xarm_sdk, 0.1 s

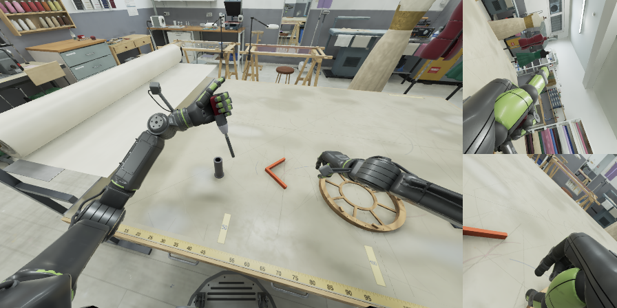R 471 -333 904, 21 -1 -98, 98 -5 21, 10, tips 15 29 125, 15 65 125, 6 43 74, -10 40 66, -21 39 59. L 513 -1 1174, -35 -85 40, -89 44 14, 0, tips 65 -96 79, 22 -40 74, 5 -38 73, -11 -38 74, -29 -50 78. Base. Head 0 45. Camera 105 1 1365, 70 0 -71, 0 -100 0
right.set_servo_cartesian([470.9, -333.3, 903.7, 167.8, -0.3, 87.0])
right.set_gripper_position(86)
right.move_thumb(14.7, 29.4, 124.6)
right.move_index(15.2, 64.8, 125.3)
right.move_middle(6.3, 43.5, 73.9)
right.move_ring(-10.4, 40.2, 66.2)
right.move_little(-21.3, 38.9, 59.3)
left.set_servo_cartesian([513.0, -0.7, 1173.6, 19.7, -64.7, 45.8])
left.set_gripper_position(0)
left.move_thumb(64.7, -95.7, 79.3)
left.move_index(21.9, -39.8, 73.8)
left.move_middle(4.7, -37.6, 73.3)
left.move_ring(-11.3, -38.4, 73.7)
left.move_little(-29.0, -50.2, 77.8)
base.move(0.0, 0.0, 0.0)
head.move(0.0, 45.1)

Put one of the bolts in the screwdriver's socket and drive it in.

right.set_servo_cartesian([470.4, -333.0, 904.0, 167.8, -0.4, 87.0])
right.set_gripper_position(83)
right.move_thumb(14.6, 29.3, 124.6)
right.move_index(15.2, 64.5, 125.2)
right.move_middle(6.3, 43.5, 73.7)
right.move_ring(-10.4, 40.2, 66.3)
right.move_little(-21.2, 39.2, 58.7)
left.set_servo_cartesian([512.3, -0.5, 1174.4, 20.0, -65.0, 45.5])
left.move_thumb(64.2, -96.2, 79.2)
left.move_index(22.0, -41.2, 69.1)
left.move_middle(4.7, -39.7, 68.2)
left.move_ring(-11.3, -39.6, 69.7)
left.move_little(-29.0, -49.8, 76.9)
base.move(-3.5, -13.1, 0.0)
